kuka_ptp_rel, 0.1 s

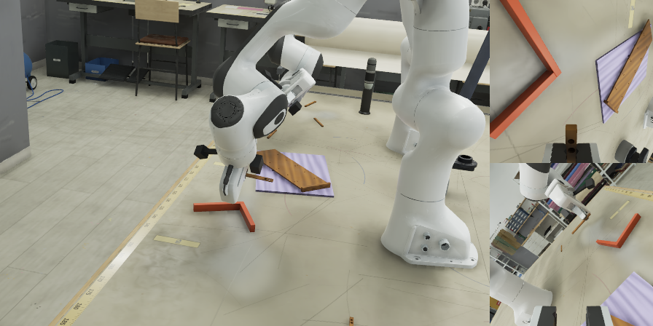R joints 17 17 7 140 110 76 -110, 458 1 202, 0 100 -5, 67 -4 -75, 22. L joints -31 9 12 142 47 56 -59, 479 401 139, 0 -68 -74, -7 -74 67, 7. Camera 202 1715 701, 19 -91 -37, -97 -23 7

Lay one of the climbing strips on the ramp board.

R: PTP_REL {A1 -0.02, A2 0.44, A3 0.10, A4 -0.06, A5 0.26, A6 0.49, A7 -0.41}
L: PTP_REL {A1 0.53, A2 -0.18, A3 1.16, A4 0.58, A5 3.45, A6 1.73, A7 -3.51}
L: GRIP(0.0)
